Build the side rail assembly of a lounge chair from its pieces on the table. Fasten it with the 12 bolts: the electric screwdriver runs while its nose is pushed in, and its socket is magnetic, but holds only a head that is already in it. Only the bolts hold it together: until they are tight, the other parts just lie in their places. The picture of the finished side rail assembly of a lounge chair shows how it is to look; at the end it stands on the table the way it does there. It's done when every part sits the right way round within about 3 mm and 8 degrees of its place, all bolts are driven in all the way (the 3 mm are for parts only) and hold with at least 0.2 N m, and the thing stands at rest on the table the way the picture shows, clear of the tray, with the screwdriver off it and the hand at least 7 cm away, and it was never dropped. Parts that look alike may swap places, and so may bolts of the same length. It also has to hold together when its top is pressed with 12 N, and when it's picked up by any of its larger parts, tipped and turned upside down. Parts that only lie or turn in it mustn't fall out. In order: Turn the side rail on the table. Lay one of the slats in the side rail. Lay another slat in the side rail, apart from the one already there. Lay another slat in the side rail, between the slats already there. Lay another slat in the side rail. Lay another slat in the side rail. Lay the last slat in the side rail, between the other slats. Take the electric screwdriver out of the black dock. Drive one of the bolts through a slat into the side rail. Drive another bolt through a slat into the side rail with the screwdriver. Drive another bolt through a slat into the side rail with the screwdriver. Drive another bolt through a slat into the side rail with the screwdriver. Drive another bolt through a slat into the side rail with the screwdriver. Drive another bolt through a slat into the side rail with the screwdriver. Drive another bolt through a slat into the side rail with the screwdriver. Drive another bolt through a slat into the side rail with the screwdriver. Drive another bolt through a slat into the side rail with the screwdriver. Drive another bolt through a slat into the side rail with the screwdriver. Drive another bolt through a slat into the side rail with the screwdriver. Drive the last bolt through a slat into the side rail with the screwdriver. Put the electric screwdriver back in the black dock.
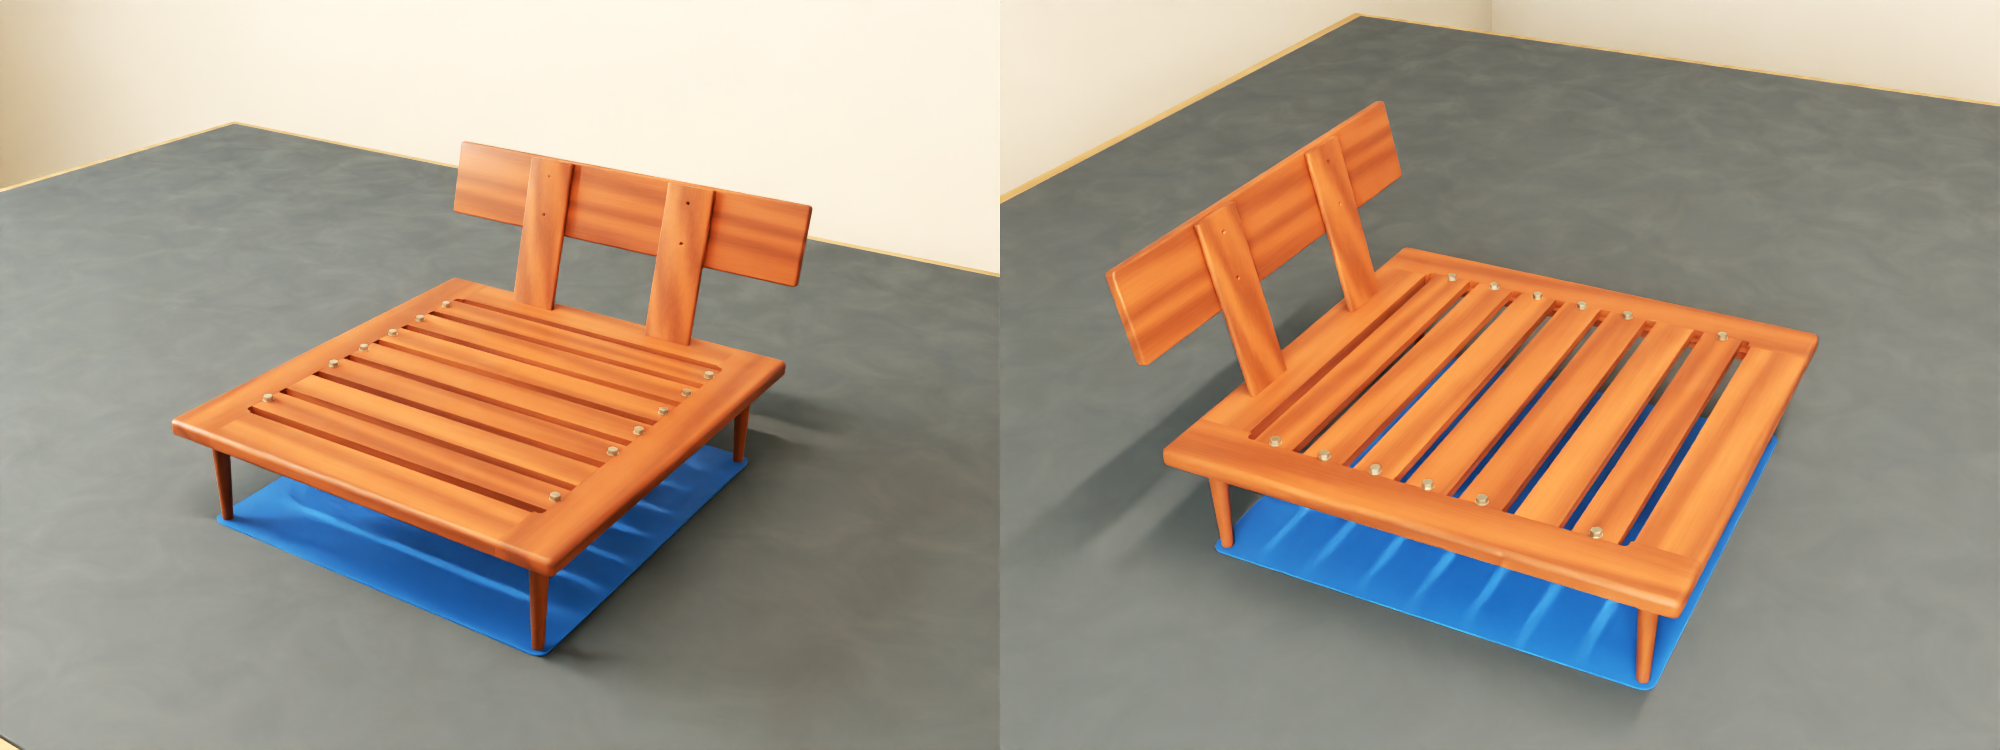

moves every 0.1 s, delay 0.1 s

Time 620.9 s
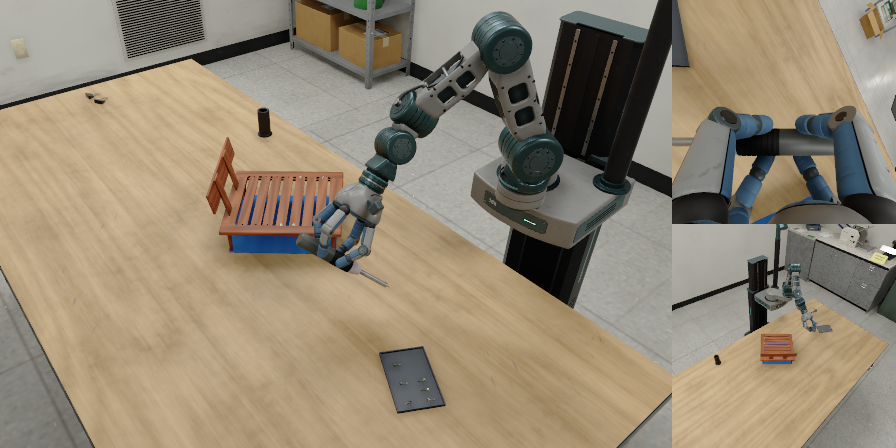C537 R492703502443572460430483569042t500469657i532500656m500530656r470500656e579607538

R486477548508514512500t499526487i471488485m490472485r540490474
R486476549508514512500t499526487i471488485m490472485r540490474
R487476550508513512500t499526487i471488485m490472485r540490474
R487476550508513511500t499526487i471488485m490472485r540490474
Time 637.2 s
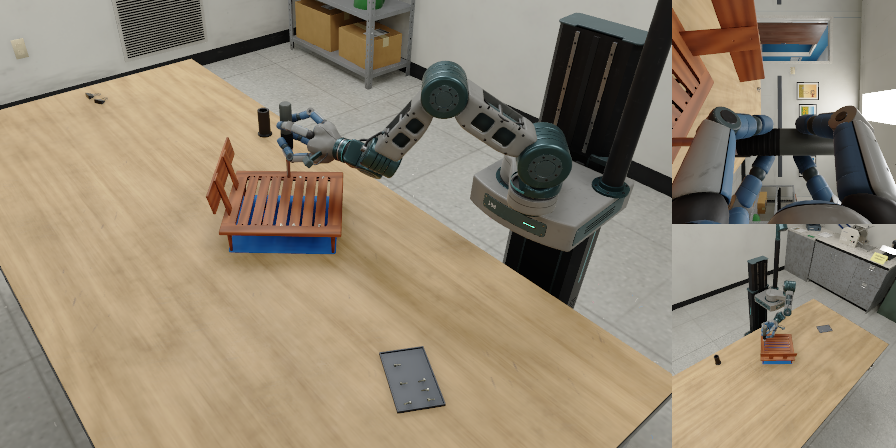C537 R466690602417499556540429558042t500469657i532500656m500530656r470500656e553636546

Rt498527487i474488487m488472485r540490474
Rt498527487i474488487m488472485r540490474
Rt498527487i474488488m488472485r540490474
Rt498527487i474488488m488472485r540490474
R500503501t498527487i474488488m488472486r540490474
R501501501t498527487i474488487m488472485r540490474
R501499501t498527487i474488487m488472485r540490474
R500498501t498527487i474488488m488472485r540490474
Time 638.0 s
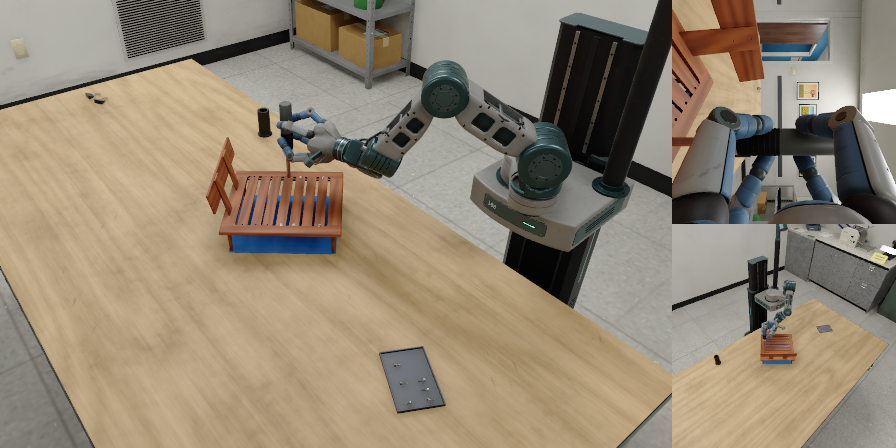C537 R466690602417499556540429558042t500469657i532500656m500530656r470500656e553636546

R500497501t498527487i474488488m488472485r540490474
R500496501t498527487i474488488m488472486r540490474
R501494501t498527487i474488488m488472486r540490474
R501492501t498527487i474488488m488472486r540490474
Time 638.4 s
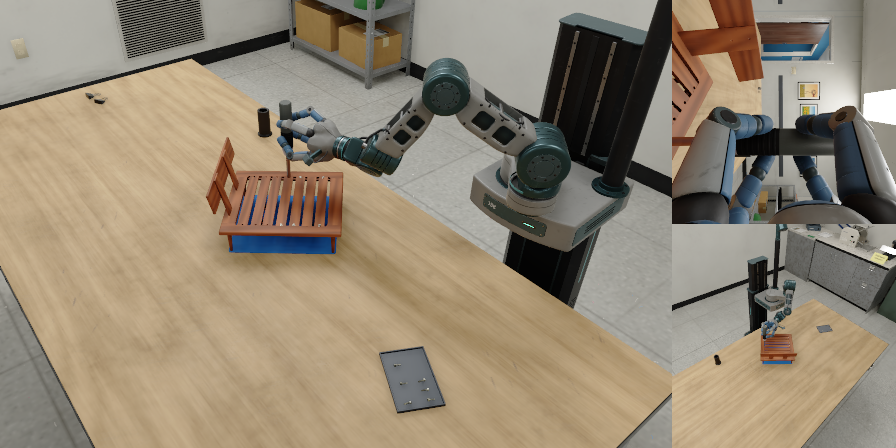C537 R466690602417500556540429559042t500469657i532500656m500530656r470500656e554635546

R501492501t498527487i474488488m488472486r540490474
R499493499t498527487i474488488m488472486r540490474
R499495499t498527487i474488488m488472486r540490474
Rt498527487i474488488m488472486r540490474
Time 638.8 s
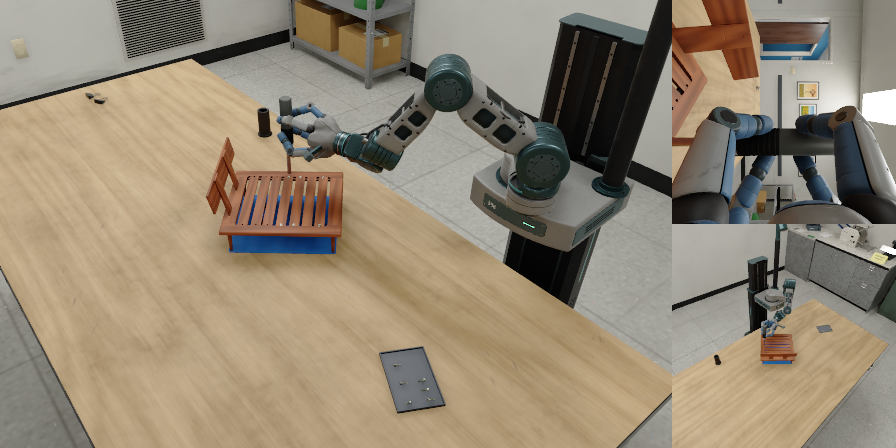C537 R466686603417500556540429558042t500469657i532500656m500530656r470500656e555632546

Rt498527487i474488488m488472486r540490474
R500499500t498527487i474488488m488472486r540490474
Rt498527487i474488488m488472486r540490474
Rt498527487i474488488m488472486r540490474
Rt498527487i474488488m488472486r540490474
Rt498527487i474488488m488472486r540490474
Rt498527487i474488488m488472486r540490474
Rt498527487i474488488m488472486r540490474
Rt498527487i474488488m488472486r540490474
Rt498527487i474488488m488472486r540490474
Rt498527487i474488488m488472486r540490474
Rt498527487i474488488m488472486r540490474
Rt498527487i474488488m488472486r540490474
Rt498527487i474488488m488472486r540490474
Rt498527487i474488488m488472486r540490474
Rt498527487i474488488m488472486r540490474
Rt498527487i474488488m488472486r540490474
Rt498527487i474488488m488472486r540490474
Rt498527487i474488488m488472486r540490474
Rt498527487i474488488m488472486r540490474
Rt498527487i474488488m488472486r540490474
Rt498527487i474488488m488472486r540490474
Rt498527487i474488488m488472486r540490474
Rt498527487i474488488m488472486r540490474
Rt498527487i474488488m488472486r540490474
Rt498527487i474488488m488472486r540490474
Rt498527487i474488488m488472486r540490474
Rt498527487i474488488m488472486r540490474
Rt498527487i474488488m488472486r540490474
Rt498527487i474488488m488472486r540490474
Rt498527487i474488488m488472486r540490474
Rt498527487i474488488m488472486r540490474
Rt498527487i474488488m488472486r540490474
Rt498527487i474488488m488472486r540490474
Rt498527487i474488488m488472486r540490474
Rt498527487i474488488m488472486r540490474
Rt498527487i474488488m488472486r540490474
Rt498527487i474488488m488472486r540490474
Rt498527487i474488488m488472486r540490474
Rt498527487i474488488m488472486r540490474
Rt498527487i474488488m488472486r540490474
Rt498527487i474488488m488472486r540490474
Rt498527487i474488488m488472486r540490474
Rt498527487i474488488m488472486r540490474
Rt498527487i474488488m488472486r540490474
Rt498527486i474488488m488472485r540490474
Rt498527486i474488488m488472485r540490474
Rt498527487i474488488m488472486r540490474
Rt498527487i474488488m488472486r540490474
Rt498527487i474488488m488472486r540490474
Rt498527486i474488488m488472485r540490474
Rt498527486i474488488m488472485r540490474
Rt498527487i474488488m488472486r540490474
Rt498527487i474488488m488472486r540490474
Rt498527487i474488488m488472486r540490474
Rt498527486i474488488m488472485r540490474
Rt498527486i474488488m488472485r540490474
Rt498527487i474488488m488472486r540490474
Rt498527487i474488488m488472486r540490474
Rt498527487i474488488m488472486r540490474
Rt498527486i475488488m488472485r540490474
Rt498527486i475488488m488472485r540490474
Rt498527486i474488488m488472485r540490474
Rt498527487i474488488m488472486r540490474
Rt498527487i475488488m488472486r540490474
Rt498527486i475488488m488472485r540490474
Rt498527486i475488488m488472485r540490474
Rt498527486i475488488m488472485r540490474
Rt498527487i475488488m488472486r540490474
Rt498527487i475488488m488472486r540490474
Rt498527486i475488488m488472485r540490474
Rt498527486i475488488m488472485r540490474
Rt498527486i475488488m488472485r540490474
Rt498527487i475488488m488472486r540490474
Rt498527487i475488488m488472486r540490474
Rt498527486i475488488m488472485r540490474
Rt498527486i475488488m488472485r540490474
Rt498527486i475488488m488472486r540490474
Rt498527486i475488488m488472486r540490474
Rt498527486i475488488m488472485r540490474
Rt498527486i475488488m488472485r540490474
Rt498527487i475488488m488472486r540490474
Rt498527487i475488488m488472486r540490474
Rt498527486i475488488m488472485r540490474
Rt498527486i475488488m488472485r540490474
R500498500t498527486i475488488m488472485r540490474
R500492498499499500500t498527487i475488488m488472486r540490474
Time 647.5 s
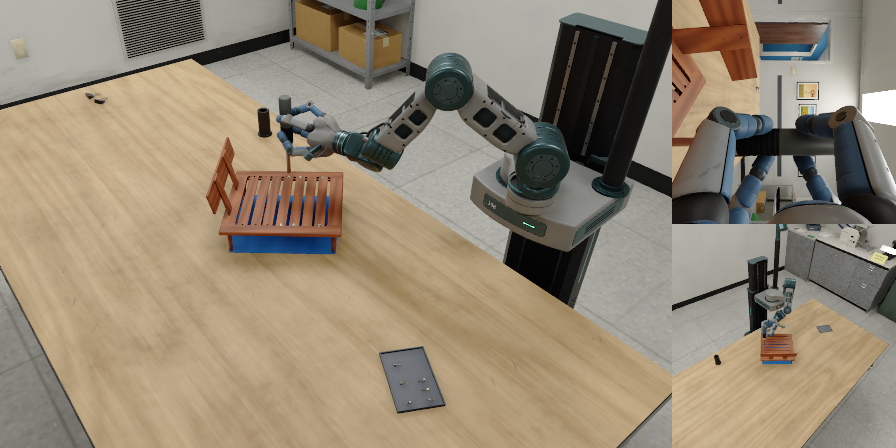C537 R466686603417500556540429558042t500469656i532500656m500530656r470500656e555632546

R501485492499498498500t498527487i475488488m488472486r540490474
R504482479499496495500t498527486i475488488m488472486r540490474
R506483465497494492500t498527486i475488488m488472486r540490474
R507486455496492490500t498527486i475488488m488472485r540490474
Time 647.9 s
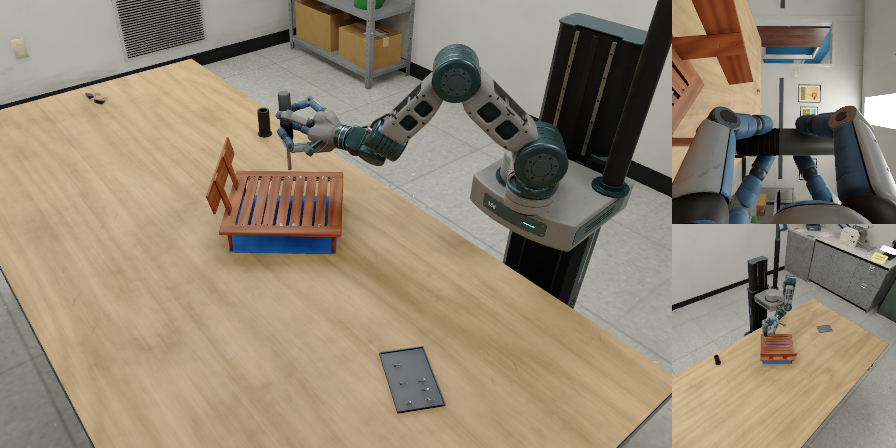C537 R466682599416503554536428560042t500469656i532500656m500530656r470500656e560626545

R509490451496490488500t498527486i475488488m488472485r540490474
R509496449496489487500t498527486i475488488m488472485r540490474
R508500447495489487500t498527486i475488488m488472486r540490474
R508502446495489487500t498527486i475488488m488472486r540490474
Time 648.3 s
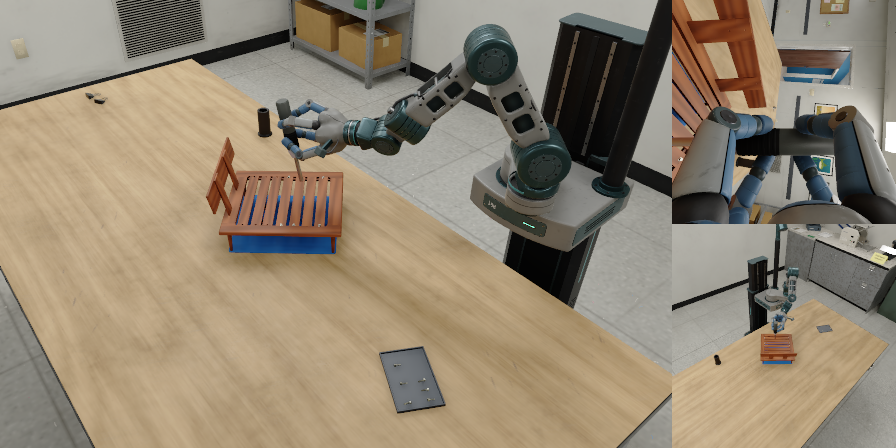C537 R470678576411523540512428568042t500469656i532500656m500530656r470500656e578612539

R508502445495489487500t498527487i475488488m488472486r540490474
R508502445495490487500t498527486i475488488m488472485r540490474
R506502445496490487500t498527486i475488488m488472486r540490474
R507507445496489488500t498527486i475488488m488472486r540490474
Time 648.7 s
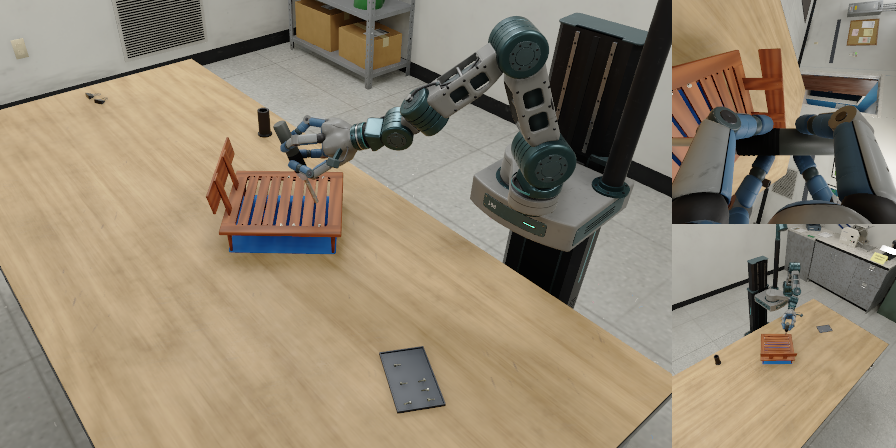C537 R473680555412539526492432573042t500469656i532500656m500530656r470500656e585609536

R509512447495489488500t498527486i475488488m488472486r540490474
R509515449495490488500t498527486i475488488m488472485r540490474
R507516450496490488500t498527486i475488488m488472485r540490474
R505519451496490488500t498527486i475488488m488472486r540490474
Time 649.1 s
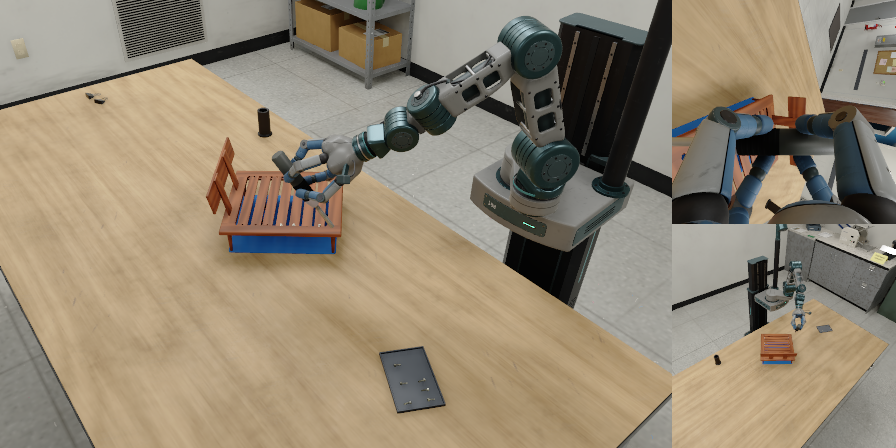C537 R476686530419558509466442574042t500469656i532500656m500530656r470500656e588609532

R504521452495490488500t498527486i475488488m488472486r540490474
R506522454495490488500t498527486i475488488m488472486r540490474
R508521454496490488500t498527486i475488488m488472485r540490474
R508521452496490488500t498527486i475488488m488472485r540490474
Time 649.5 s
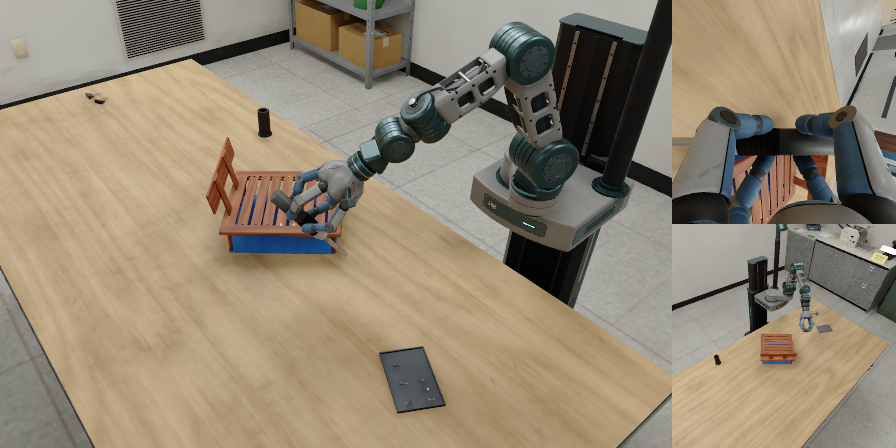C537 R478694511428570496449452572042t500469656i532500656m500530656r470500656e584610530

R507521451495491488500t498527486i475488488m488472486r540490474
R505520450495490488500t498527486i475488488m488472486r540490474
R505520449495490488500t498527486i475488488m488472486r540490474
R505520449496490488500t498527487i475488489m488472486r540490474
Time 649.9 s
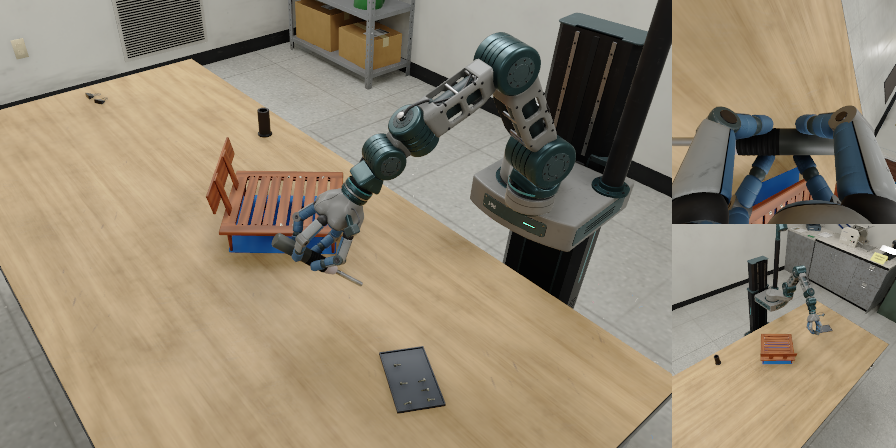C537 R482704490443580482432467566042t500469656i532500656m500530656r470500656e576614525

R506520449496490488500t498527487i475488489m488472486r540490474
R508520450495490489500t498527486i475488488m488472486r540490474
R509520451495490489500t498527486i475488488m488472486r540490474
R508520451495490489500t498527486i475488488m488472486r540490474
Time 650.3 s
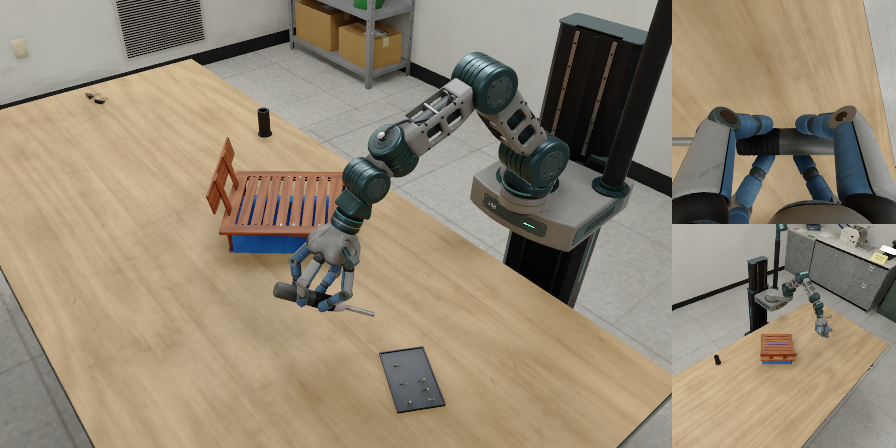C537 R485714466464588469418486556042t500469656i532500656m500530656r470500656e562624517

R506520453495491489500t498527487i475488488m488472486r540490474
R505521459496492490500t498527487i475488488m488472486r540490474
R504521468497493492500t498527486i475488488m488472486r540490474
R504521480497496495500t498527486i475488488m488472486r540490474
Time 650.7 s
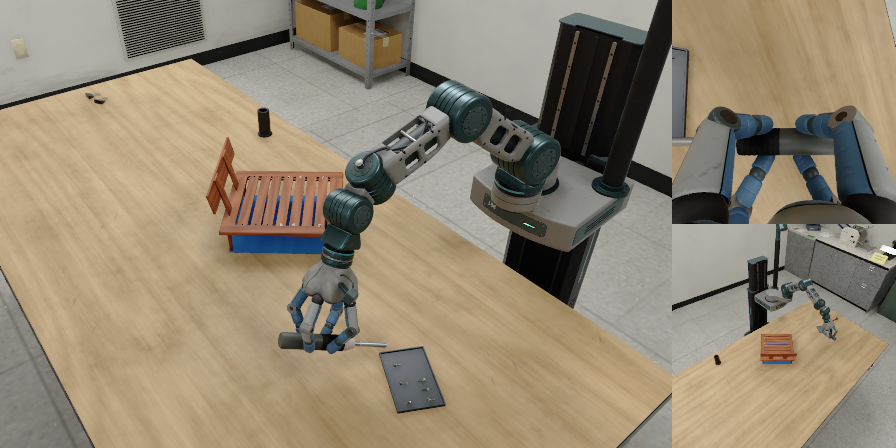C537 R488722449480590462411500546042t500469656i532500656m500530656r470500656e554633512

R504520491498498498500t498527486i475488488m488472486r540490474
R504517498t498527487i475488488m488472486r540490474
R503513501t498527487i475488488m488472486r540490474
R501508502499500500500t498527486i475488488m488472486r540490474
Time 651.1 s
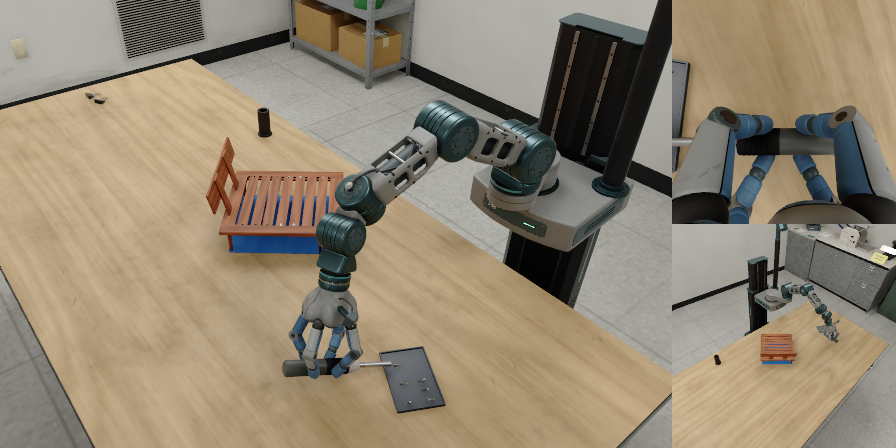C537 R490731443486590459410505543042t500469656i532500656m500530656r470500656e549641510

R501504502t498527486i475488488m488472485r540490474
R501502501t498527486i475488488m488472485r540490474
R501501501t498527486i475488488m488472485r540490474
Rt498527487i474488488m488472486r540490474
